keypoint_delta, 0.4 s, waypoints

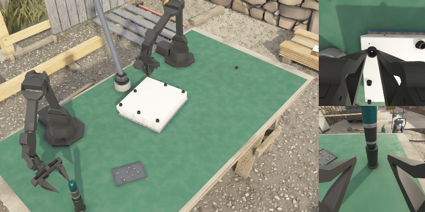R -421 1162 782, 77 35 -54, -58 0 -82, 60. L -80 1168 1560, 0 100 -1, 83 0 -56, 18. Camera 1271, -1 67 74, 100 1 0

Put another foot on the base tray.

R505500493500499500500500500 L500500500496501503504501498
